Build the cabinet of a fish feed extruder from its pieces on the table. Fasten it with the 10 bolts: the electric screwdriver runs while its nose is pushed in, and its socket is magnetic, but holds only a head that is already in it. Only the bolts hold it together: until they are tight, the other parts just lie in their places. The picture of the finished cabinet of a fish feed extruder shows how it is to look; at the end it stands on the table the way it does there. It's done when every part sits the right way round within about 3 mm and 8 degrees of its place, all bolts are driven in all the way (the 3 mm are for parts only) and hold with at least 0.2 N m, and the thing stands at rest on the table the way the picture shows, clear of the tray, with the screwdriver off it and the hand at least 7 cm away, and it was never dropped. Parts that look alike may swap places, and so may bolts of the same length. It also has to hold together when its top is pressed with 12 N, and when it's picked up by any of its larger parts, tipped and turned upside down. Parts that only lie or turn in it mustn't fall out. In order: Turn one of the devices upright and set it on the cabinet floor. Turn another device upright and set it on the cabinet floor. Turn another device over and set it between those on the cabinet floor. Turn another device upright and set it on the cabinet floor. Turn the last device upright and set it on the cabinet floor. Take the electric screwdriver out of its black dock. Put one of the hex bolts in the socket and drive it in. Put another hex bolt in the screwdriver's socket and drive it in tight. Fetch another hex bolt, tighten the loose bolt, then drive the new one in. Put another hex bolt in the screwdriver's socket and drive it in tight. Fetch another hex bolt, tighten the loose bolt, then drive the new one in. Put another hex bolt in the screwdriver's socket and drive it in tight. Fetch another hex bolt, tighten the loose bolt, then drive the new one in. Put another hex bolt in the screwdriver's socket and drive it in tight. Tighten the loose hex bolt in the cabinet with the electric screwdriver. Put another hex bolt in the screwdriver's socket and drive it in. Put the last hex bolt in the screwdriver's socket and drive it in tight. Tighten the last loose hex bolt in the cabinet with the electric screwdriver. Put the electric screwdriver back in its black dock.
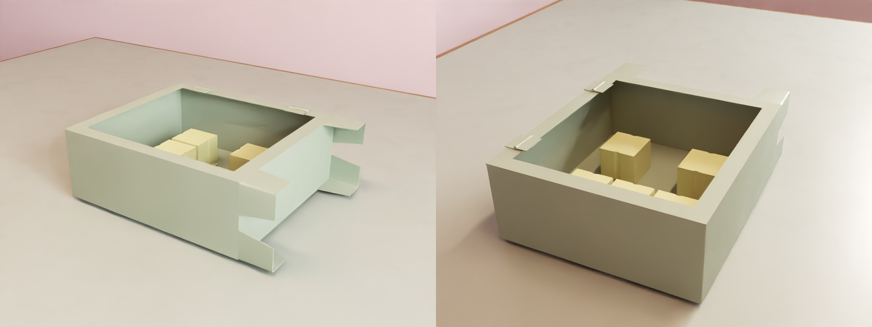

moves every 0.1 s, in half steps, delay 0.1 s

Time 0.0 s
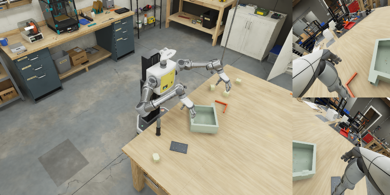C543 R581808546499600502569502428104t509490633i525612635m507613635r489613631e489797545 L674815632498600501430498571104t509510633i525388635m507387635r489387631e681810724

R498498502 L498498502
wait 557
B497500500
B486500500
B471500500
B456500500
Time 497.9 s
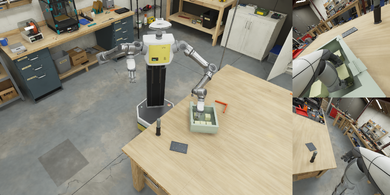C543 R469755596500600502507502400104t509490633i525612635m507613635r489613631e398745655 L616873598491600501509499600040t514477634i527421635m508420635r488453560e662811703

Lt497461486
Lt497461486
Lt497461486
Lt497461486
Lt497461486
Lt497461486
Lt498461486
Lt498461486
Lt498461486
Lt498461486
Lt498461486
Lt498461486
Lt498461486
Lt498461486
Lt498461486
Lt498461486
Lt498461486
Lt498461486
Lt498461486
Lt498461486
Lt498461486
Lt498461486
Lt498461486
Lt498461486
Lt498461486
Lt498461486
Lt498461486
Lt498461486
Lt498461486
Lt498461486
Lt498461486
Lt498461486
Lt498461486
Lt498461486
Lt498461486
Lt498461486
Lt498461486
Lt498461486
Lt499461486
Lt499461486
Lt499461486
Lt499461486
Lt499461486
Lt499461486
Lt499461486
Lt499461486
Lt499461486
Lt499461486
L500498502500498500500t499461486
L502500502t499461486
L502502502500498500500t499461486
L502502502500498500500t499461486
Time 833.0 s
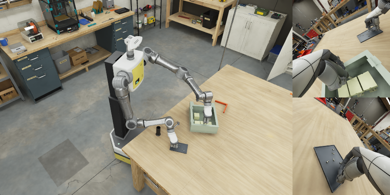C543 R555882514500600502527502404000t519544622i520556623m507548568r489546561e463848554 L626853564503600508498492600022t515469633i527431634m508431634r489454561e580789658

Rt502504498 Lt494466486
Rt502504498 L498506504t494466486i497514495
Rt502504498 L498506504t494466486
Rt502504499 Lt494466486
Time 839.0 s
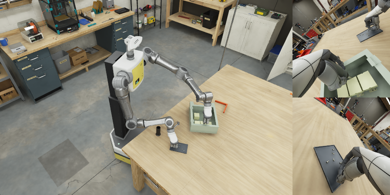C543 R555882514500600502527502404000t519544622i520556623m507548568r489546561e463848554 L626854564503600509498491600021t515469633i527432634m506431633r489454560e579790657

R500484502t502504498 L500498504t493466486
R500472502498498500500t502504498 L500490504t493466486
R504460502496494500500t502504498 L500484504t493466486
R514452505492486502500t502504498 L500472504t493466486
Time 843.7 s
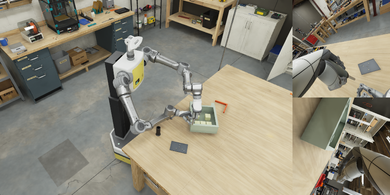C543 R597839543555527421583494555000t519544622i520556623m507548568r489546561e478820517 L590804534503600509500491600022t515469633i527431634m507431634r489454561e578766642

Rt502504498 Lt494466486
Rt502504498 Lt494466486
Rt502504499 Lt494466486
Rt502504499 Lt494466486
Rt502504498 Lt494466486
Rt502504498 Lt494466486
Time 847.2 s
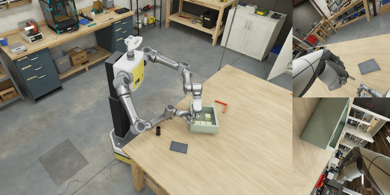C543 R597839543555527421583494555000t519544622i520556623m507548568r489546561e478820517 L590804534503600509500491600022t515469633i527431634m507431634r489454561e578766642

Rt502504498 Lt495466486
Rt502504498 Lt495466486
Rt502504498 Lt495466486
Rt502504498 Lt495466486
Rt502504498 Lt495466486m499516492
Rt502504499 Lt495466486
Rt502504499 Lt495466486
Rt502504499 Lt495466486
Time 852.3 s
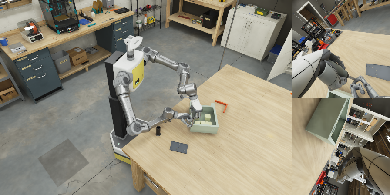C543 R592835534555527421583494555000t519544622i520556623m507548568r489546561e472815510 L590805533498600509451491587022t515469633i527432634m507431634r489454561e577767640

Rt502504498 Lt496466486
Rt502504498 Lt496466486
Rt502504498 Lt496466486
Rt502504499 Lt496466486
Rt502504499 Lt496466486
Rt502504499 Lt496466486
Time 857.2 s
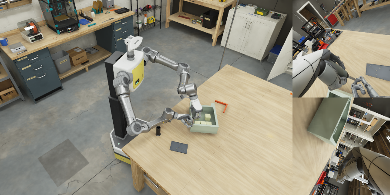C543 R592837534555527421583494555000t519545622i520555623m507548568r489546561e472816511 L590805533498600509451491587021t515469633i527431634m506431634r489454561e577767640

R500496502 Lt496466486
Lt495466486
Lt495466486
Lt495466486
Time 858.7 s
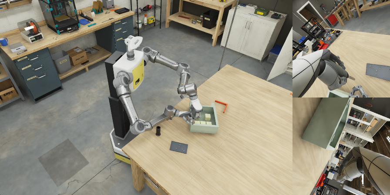C543 R597839543555527421583494555000t519546622i520555623m507548568r489546561e478820516 L590805533498600509451491587021t515469633i527431634m506431634r489454561e577767640

Lt495466486
Lt495466486
Lt494466486i497515495
R500496504 Lt494466486
Lt494466486
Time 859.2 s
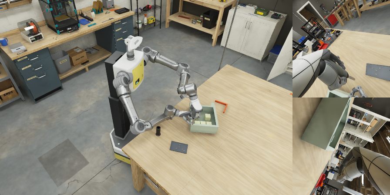C543 R597839543555527421583494555000t519546622i520555623m507548568r489546561e478820517 L590805533498600509451491587021t515469633i527432634m506431634r489454561e577767640

Lt494466486
Lt494466486
Lt494466485
Lt494466485
Lt494466486
Lt494466486
Lt494466486
Lt494466486
Lt494466486
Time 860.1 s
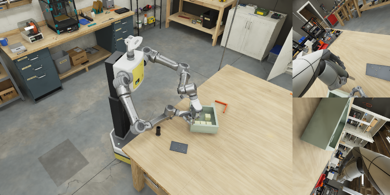C543 R597838544555527421583494555000t519546622i520555623m507548568r489546561e478820517 L590805533498600509451491587021t515469633i527432634m506431634r489454561e577767640

Lt494466486
Lt494466486
Lt494466486
Lt494466486
Lt494466485
Lt494466485
Lt494466485
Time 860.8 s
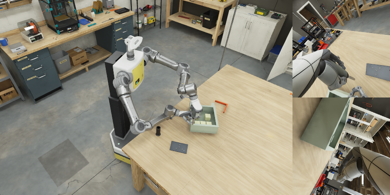C543 R597838544555527421583494555000t519546622i520555623m507548568r489546561e478820517 L590805533498600509451491587021t515469633i527432634m506431634r489454561e577767640

Lt494466485
Lt493466485
Lt493466485
Lt493466485
Lt493466485
Lt493466485
Lt493466485m501516492
Lt493466485
Lt493466485
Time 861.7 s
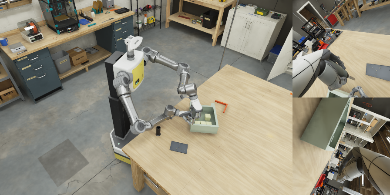C543 R597838544555527421583494555000t519546622i520555623m507548568r489546561e478820517 L590805533498600509451491587021t515469633i527432634m507431634r489454561e577767640

Lt493466486m499516493
Lt494466486
Lt494466486
Lt494466486
Lt494466486
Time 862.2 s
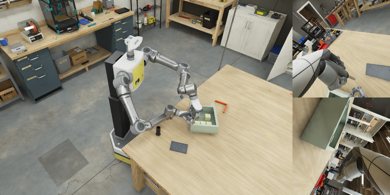C543 R597838544555527421583494555000t519546622i520555623m507548568r489546561e478820517 L590805533498600509451491587022t515469633i528432634m508431634r489454561e577767640

Lt494466486
Lt494466486
Lt494466486
Lt494466486
Lt494466486
Lt494466486
Lt494466486
Lt494466486
Lt494466486
Lt494466486
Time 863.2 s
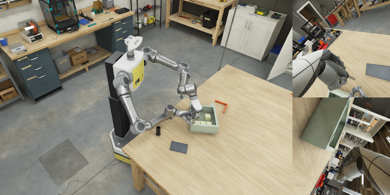C543 R597838544555527421583494555000t519546622i520555623m507548568r489546561e478820517 L590805533498600509451491587022t515469633i528432634m508431634r489454561e577767640

Lt494466486
Lt494466486
Lt494466486
Lt495466486
Lt495466486
Lt495466486
Lt495466486
Lt495466486
Lt495466486
Lt495466486
Lt495466486
Lt495466486
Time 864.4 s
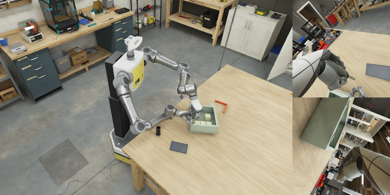C543 R597838544555527421583494555000t519546622i520555623m507548568r489546561e478820517 L590805533498600509451491587022t515469633i528432634m508431634r489454561e577767640

Lt495466486
Lt495466486
Lt495466486
Lt495466486
Lt495466486
Lt495466486
Lt495466486
Lt496466486
Lt496466486
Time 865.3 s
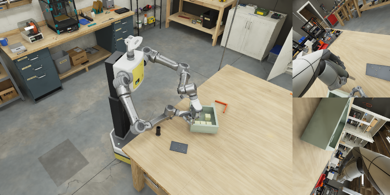C543 R597838544555527421583494555000t519546622i520555623m507548568r489546561e478820517 L590805533498600509451491587022t515469633i528432634m508431634r489454561e577767640

Lt496466486
Lt496466486
Lt496466486
Lt496466486
Lt496466486
Lt496466486
Lt496466486
Lt496466486
Lt496466486
Lt496466486
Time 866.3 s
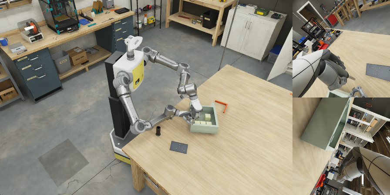C543 R597838544555527421583494555000t519546622i520555623m507548568r489546561e478820517 L590805533498600509451491587022t515469633i528432634m508431634r489454561e577767640

Lt496466486
Lt496466486
Lt496466486
Lt496466486
Lt497466486m498516492
Lt497466486
Lt497466486
Lt496466486i496515494m500517492
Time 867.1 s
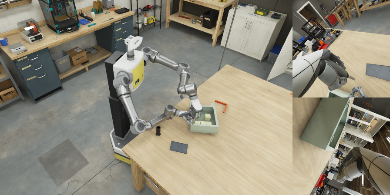C543 R597838544555527421583494555000t519546622i520555623m507548568r489546561e478820517 L590805533498600509451491587021t515469633i527432634m506431634r489454561e577767640

Lt496466486
Lt496466486
Lt496466486m499516492
Lt496466486
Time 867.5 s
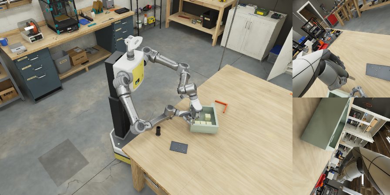C543 R597838544555527421583494555000t519546622i520555623m507548568r489546561e478820517 L590805533498600509451491587022t515469633i527431634m507431634r489454561e577767640

Lt496466486
Lt496466486
Lt496466486
Lt496466486
Lt496466486
Lt496466486
Lt496466486
Lt496466486
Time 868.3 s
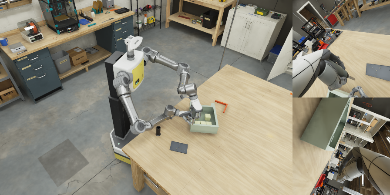C543 R597838544555527421583494555000t519546622i520555623m507548568r489546561e478820517 L590805533498600509451491587021t515469633i527432634m507431634r489454561e577767640

Lt496466486
Lt496466486
Lt496466486
Lt496466486
Lt496466486
Lt496466486
Lt496466486
Lt496466486
Lt496466486
Lt496466486
Lt496466486
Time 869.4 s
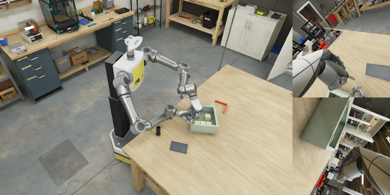C543 R597838544555527421583494555000t519546622i520555623m507548568r489546561e478820517 L590805533498600509451491587021t515469633i527432634m507431634r489454561e577767640

Lt496466486
Lt496466486
Lt496466486
Lt496466486
Lt496466486
Lt496466486
Lt496466486
Lt496466486
Lt496466486
Lt496466486
Lt496466486
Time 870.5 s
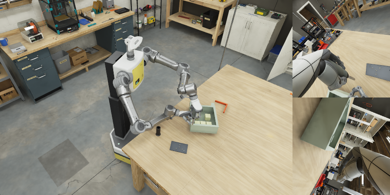C543 R597838544555527421583494555000t519546622i520555623m507548568r489546561e478820517 L590805533498600509451491587021t515469633i527432634m507431634r489454561e577767640

Lt496466486
Lt496466486
Lt496466486
Lt495466486
Lt495466486
Lt495466486
Lt495466486
Lt495466486
Lt495466486
Lt495466486
L502492506t495466486
L507488512t495466486
L517480521t495466486
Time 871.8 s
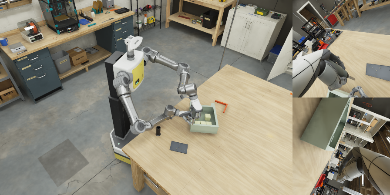C543 R597838544555527421583494555000t519546622i520555623m507548568r489546561e478820517 L590804533498600509451491587021t515469633i527432634m507431634r489454561e577767640

L527476533498500502500t495466486
R498498502500502500500 L538478546t495466486
R498500498504504500500 L552488558t495466486
R498502492512508500500t500504499m500500501r500500501 L555506566t495466486
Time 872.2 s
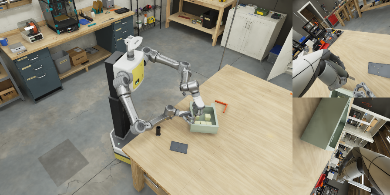C543 R597838543555527421583493555000t519546622i520555623m507548568r489546561e478820517 L596801539498600508451491587021t515469633i527432634m507431634r489454561e581766646

R497504484522516499500t500505499e502506506 L551530570t495466486
R493508476530522499500t500504499 L543548568t495466486
R489510468538528498500m500500501r500500501 L535562566t495466486
R487512465542534498500t500503499i500497498m500500502 L526568557t495466486e506540550
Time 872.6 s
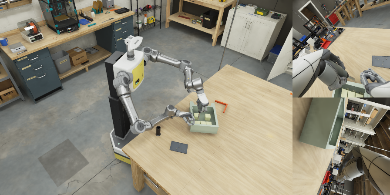C543 R596840539547538420588486545000t519546622i520555624m507548569r489546562e478822518 L607807552498600508451492587021t515469633i527432634m507431634r489454561e585770658

R485512465544536498500t500500499i500500499m499501503r500499504 L520572545502500500500t495466486
R483514465544538496500t500498500i500502500m499499507r500499506 L517572533t495466486
R483516463544540494500t499495500i499505500m500499505r500499506 L511572520t495466486
R481518465542542494500t499497500i499503500m500500503r500499505 L504568510t495466486
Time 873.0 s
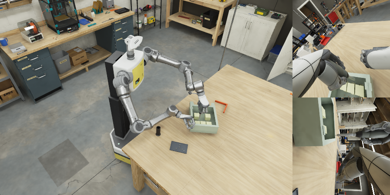C543 R593845532529562427595474516000t519545622i520556623m507548573r489545566e476826523 L612822562497600509451491587021t515469633i527432634m507431634r489454561e586779667

R479518469540544494500t499497500i499503500m500500502 L498564504t495466486
R477518471538544494500t500498500i500502500m500500502e509524532 L496560502t495466486
R479518473536546491500m500500502 L496554502t495466486e490528496
R477520473534546491500t500499500i500501500m500500502 L498550502t495466486
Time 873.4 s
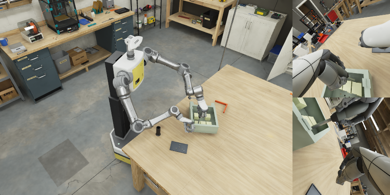C543 R589849526514579441594471483000t518541622i519560624m507547577r489544571e476832530 L613835563497600509451491587021t515469633i527432634m507431634r489454561e583787668

R475522475534548491500t500499500m500500502 L500540502t495466486
R471522477532550491500t500499500i500501500 L498530502t495466486
R469524479530550493500 L498520502t495466486
R469524479526552493500t500499500e515514537 L498510502t495466486
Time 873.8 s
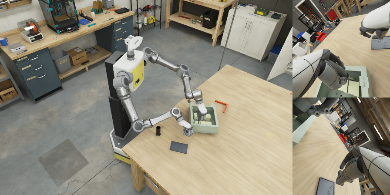C543 R582856520502593464578476442000t518540622i519562624m507547580r489544571e477837538 L613846563497600509451490587021t515469633i527432634m507431634r489454561e582792668

R469522479524554491500 Lt495466486
R467520481522554491500t500499500i500501500 Lt495466486
R467522483522554493500 Lt495466486
R465524483520556495500t500499500i499501500 Lt495466486
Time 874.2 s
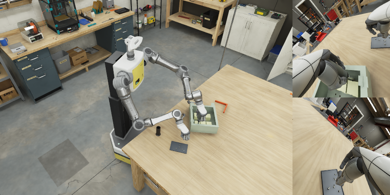C543 R575861516498598483549486414000t518539622i519563624m507547580r489544571e478840545 L613848563497600509451491587021t515469633i527432634m507431634r489454561e581793668

R463524484516558495500 Lt495466486
R463524486512556494500t500499500i500501500e519502529 Lt495466486
R464528489510552496500i500501500 Lt495466486
R470528489508546498500 Lt495466486
